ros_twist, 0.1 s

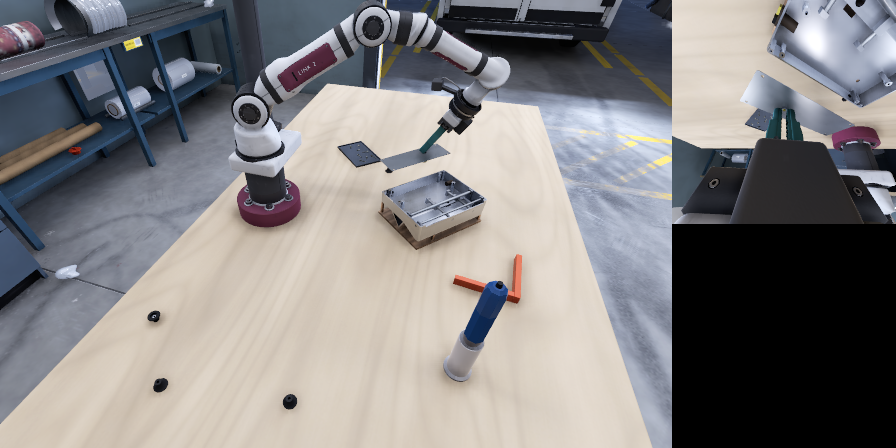R 384 206 144, -45 18 -87, -31 -95 -4, 6. Camera 400 -648 591, -23 71 -66, 95 30 0

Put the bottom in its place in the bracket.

twist: {linear: {x: 0.067, y: -0.116, z: -0.001}, angular: {x: -0.03, y: 0.11, z: 0.16}}
gripper: {position: 0.000}
